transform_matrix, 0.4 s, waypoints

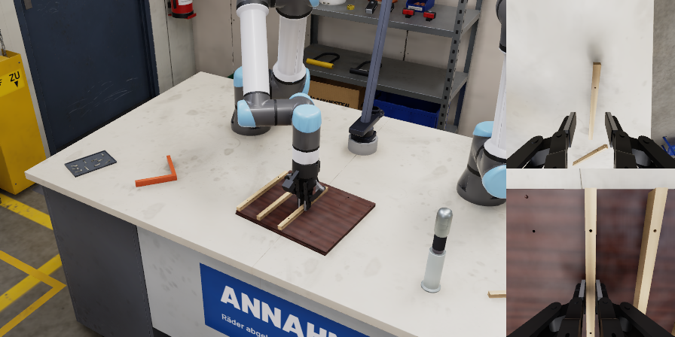R 430 2 39, 0 0 -100, -10 -100 0, 12. L 107 783 83, 32 -12 -94, 35 94 0, 42. Camera 1658 631 1026, -71 -46 -54, -54 84 -2
right matrix: 0.995 -0.098 0.000 0.430 -0.098 -0.995 0.001 0.002 0.000 -0.001 -1.000 0.039; gripper: 0.012
left matrix: -0.878 0.353 0.323 0.107 0.332 0.936 -0.122 0.783 -0.345 0.000 -0.939 0.083; gripper: 0.042

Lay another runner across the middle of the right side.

right matrix: 0.995 -0.098 0.000 0.430 -0.098 -0.995 0.001 0.002 0.000 -0.001 -1.000 0.036; gripper: 0.042
